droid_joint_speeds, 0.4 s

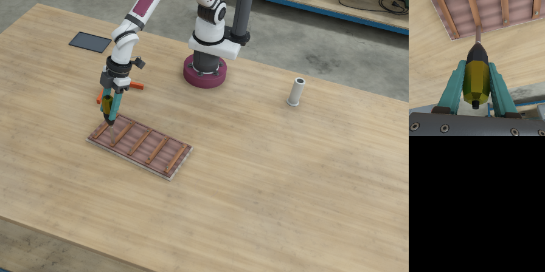R joints 17 31 93 -19 44 7, 476 -162 929, 26 -16 -95, 50 87 -1, 34. Camera 1196 291 1781, -65 -14 -75, -31 95 9

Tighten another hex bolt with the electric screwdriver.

[-0.30, 0.13, -0.19, -0.64, 0.30, 0.51, 0.71]
